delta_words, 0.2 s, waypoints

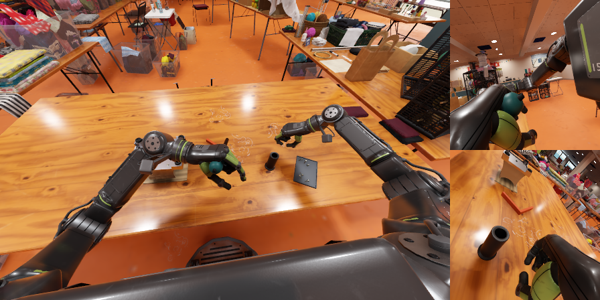R 270 531 441, -7 100 -1, -95 -6 32, 4, tips 17 33 107, 18 61 108, 6 43 74, -10 40 66, -21 39 60. L 24 357 177, 63 64 -45, -76 63 -17, 19, tips 15 -23 124, 15 -71 125, 6 -44 74, -10 -37 71, -22 -33 68. Base. Head -8 52. Camera 611, 0 79 62, 100 0 0

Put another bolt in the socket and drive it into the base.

R right 35 down 11 near 30 ccw 7 open 1t500500500i500500500m500500499r500500500l500500500 L right 26 down 25 near 20 tipaway 5 cw 2 tipleft 2 open 1t500500500i500500500m500500498r499495488l500493483 B500500500
